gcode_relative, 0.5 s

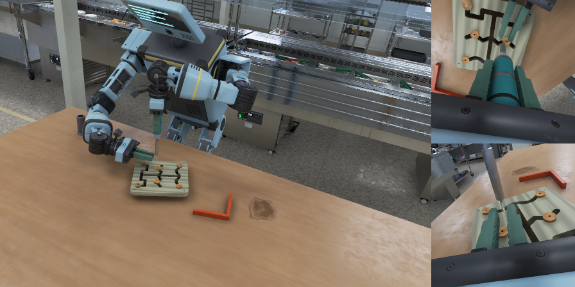R 520 120 103, -34 93 -14, 94 34 0, 13. L 512 143 242, 0 -1 -100, -88 -48 0, 30. Base. Camera 1470 762 838, -81 -32 -50, -42 90 11

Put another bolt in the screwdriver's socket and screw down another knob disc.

T1 G91 G1 X-4.3 Y-84.6 Z-7.7 A-21.8 B-8.8 C23.9 S9.7
T2 G91 G1 X-4.5 Y-0.5 Z-7.9 A0.1 B-0.1 C28.4 S1.4
